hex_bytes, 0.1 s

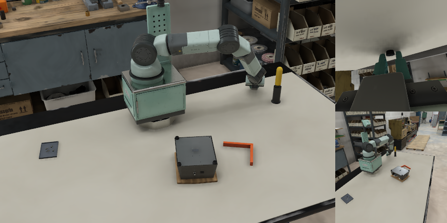R 432 1176 2064, 12 70 70, -99 0 17, 21. Camera 1198, -2 54 84, 100 3 0

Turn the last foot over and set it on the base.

800800800800800800DA8
